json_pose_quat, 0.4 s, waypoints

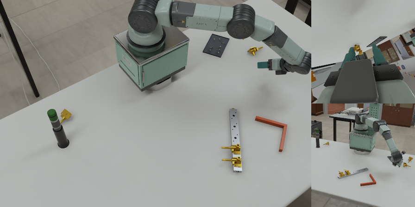R 301 421 80, -73 2 -68, -25 -94 24, 53. Camera 962 -648 1276, -50 35 -79, 57 82 0
{"arm": {"position": [0.301, 0.421, 0.080], "rotation": [0.063, 0.901, -0.166, -0.396], "gripper": 0.053}}

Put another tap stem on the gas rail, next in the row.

{"arm": {"position": [0.205, 0.492, 0.039], "rotation": [-0.043, 0.847, -0.078, -0.523]}}
